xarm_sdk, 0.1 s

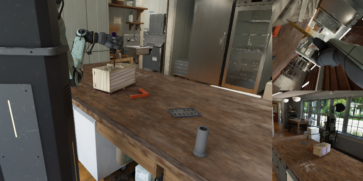R 539 -263 329, -57 -81 -9, 82 -57 -5, 0, tips 44 75 123, 27 49 79, 7 48 78, -13 44 72. Base. Camera -622 -312 425, 95 -3 -32, -3 -100 2
arm.set_servo_cartesian([539.2, -263.0, 329.0, -148.7, 84.0, 86.2])
arm.set_gripper_position(0)
arm.move_thumb(44.1, 75.4, 123.5)
arm.move_index(27.1, 48.6, 78.6)
arm.move_middle(7.0, 48.0, 78.0)
arm.move_ring(-13.2, 43.9, 71.7)
base.move(0.0, 0.0, 0.0)

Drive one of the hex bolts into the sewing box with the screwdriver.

arm.set_servo_cartesian([540.0, -262.6, 326.0, -143.9, 84.2, 91.0])
arm.move_thumb(43.2, 78.1, 121.7)
arm.move_index(28.4, 55.7, 69.7)
arm.move_middle(7.9, 55.1, 69.2)
arm.move_ring(-14.2, 52.9, 65.7)
